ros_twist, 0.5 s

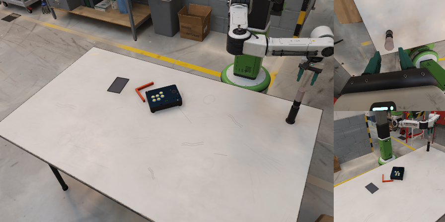R 555 404 1054, 0 0 -100, -11 -99 0, 50. Base. Camera 1655 349 1897, -57 -39 -73, -48 87 -9

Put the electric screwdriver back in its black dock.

twist: {linear: {x: 0.001, y: -0.001, z: 0.007}, angular: {x: 0.00, y: 0.00, z: 0.00}}
gripper: {position: 0.050}
cmd_vel: {linear: {x: 0.000, y: 0.000}, angular: {z: 0.000}}
